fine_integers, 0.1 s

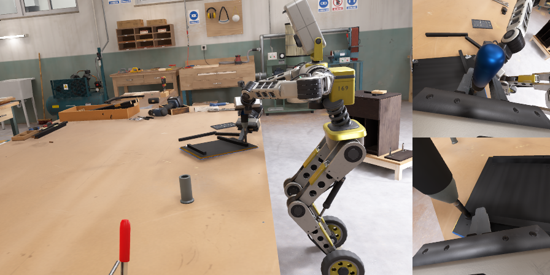R 416 139 39, 36 73 -58, 90 -44 0, 0. L 394 152 172, 19 -77 -61, -97 -23 -2, 35. Base. Camera 318 1846 521, 15 -95 -26, -99 -13 -8
41623,13934,3931,-20574,-12860,-10681,0,39401,15194,17249,18895,-15179,9513,3468,0,0,0

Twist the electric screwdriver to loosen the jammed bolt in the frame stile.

41695,13670,1803,-21042,-12922,-10258,0,40408,15022,17882,19202,-15088,8758,2456,11,-13,-5
